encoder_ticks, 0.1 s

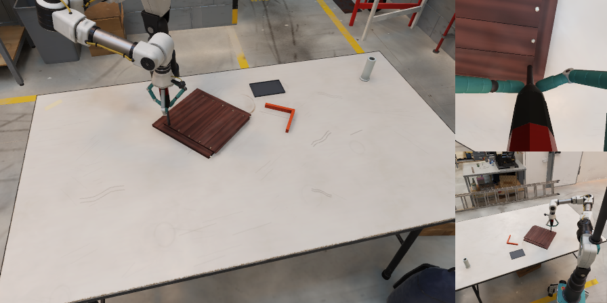R joints 64 103 -73 108 -88 79 -47, 322 -529 853, -5 -2 -100, -61 -79 4, 17, tips 0 -16 166, 13 6 166, -13 6 167. Torso joints 306. Base. Camera 903 -1390 1783, -23 61 -76, 93 36 1
2774,3223,1216,3272,1042,2944,1514,17,0,-16,166,13,6,166,-13,6,167,306,0,0,2048

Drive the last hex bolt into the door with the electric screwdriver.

2771,3220,1211,3268,1040,2940,1513,0,0,-2,158,-1,-6,155,-4,1,161,306,0,0,2048
